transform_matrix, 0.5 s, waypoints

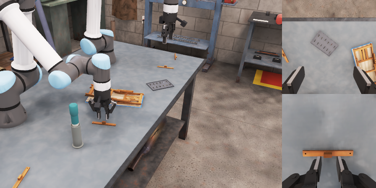R 477 -233 57, -1 -1 -100, -94 -33 1, 28. L 595 244 313, 0 0 -100, 0 -100 0, 85. Camera 1078 -1068 772, -38 78 -51, 89 45 3
right matrix: 0.329 -0.944 -0.010 0.477 -0.944 -0.329 -0.007 -0.233 0.003 0.012 -1.000 0.057; gripper: 0.028
left matrix: 1.000 0.000 -0.003 0.595 0.000 -1.000 0.001 0.244 -0.003 -0.001 -1.000 0.313; gripper: 0.085

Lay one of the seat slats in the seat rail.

right matrix: 0.331 -0.943 -0.007 0.479 -0.943 -0.331 -0.005 -0.232 0.002 0.008 -1.000 0.032
left matrix: 1.000 0.000 -0.004 0.595 0.000 -1.000 0.001 0.244 -0.004 -0.001 -1.000 0.313
